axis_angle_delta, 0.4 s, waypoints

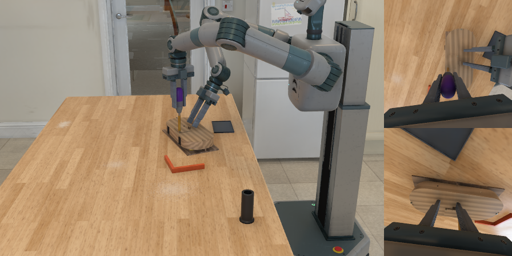R 578 -3 831, 50 19 -84, -35 94 0, 50. L 639 79 947, 1 0 -100, -87 -50 0, 34. Base. Camera 646 1947 1562, -3 -93 -36, -100 4 -1

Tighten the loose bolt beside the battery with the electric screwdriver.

right position: 0.0 0.0 -0.1; rotation: 0.81 0.56 0.17 0.1
left position: 0.0 0.0 -0.4; gripper: 2.4
base: 0.0 0.0 0.0
